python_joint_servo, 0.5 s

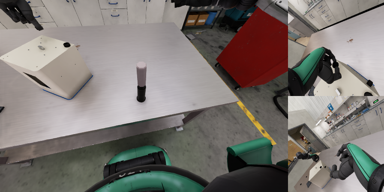R joints 99 78 -76 106 144 -31 26, 564 -180 359, 0 97 -26, 100 2 8, 20, tips 17 22 107, 17 71 108, 7 44 74, -10 40 66, -21 39 59. L joints 106 41 -77 68 60 -86 58, 695 295 224, -5 -8 -100, -85 -52 8, 10, tips 18 -29 106, 18 -62 108, 7 -45 65, -10 -42 58, -21 -41 53. Torso joints 171. Base. Camera 170 -18 438, 51 -15 -85, -21 -98 5
right.servo_j([1.733, 1.356, -1.320, 1.846, 2.516, -0.546, 0.450])
right.gripper.move(0.020)
right.move_thumb(0.017, 0.022, 0.107)
right.move_index(0.017, 0.071, 0.108)
right.move_middle(0.007, 0.044, 0.074)
right.move_ring(-0.010, 0.040, 0.066)
right.move_little(-0.021, 0.039, 0.059)
left.servo_j([1.852, 0.711, -1.342, 1.195, 1.056, -1.497, 1.007])
left.gripper.move(0.010)
left.move_thumb(0.018, -0.029, 0.106)
left.move_index(0.018, -0.062, 0.108)
left.move_middle(0.007, -0.045, 0.065)
left.move_ring(-0.010, -0.042, 0.058)
left.move_little(-0.021, -0.041, 0.053)
torso.move(0.171)
base.move(0.000, 0.000, 0.000)

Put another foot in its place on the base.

right.servo_j([1.729, 1.360, -1.313, 1.839, 2.523, -0.558, 0.443])
left.servo_j([1.804, 0.760, -1.370, 1.244, 0.973, -1.413, 0.994])
left.gripper.move(0.006)
left.move_thumb(0.018, -0.030, 0.105)
left.move_index(0.018, -0.058, 0.106)
left.move_ring(-0.011, -0.042, 0.058)
left.move_little(-0.021, -0.040, 0.053)
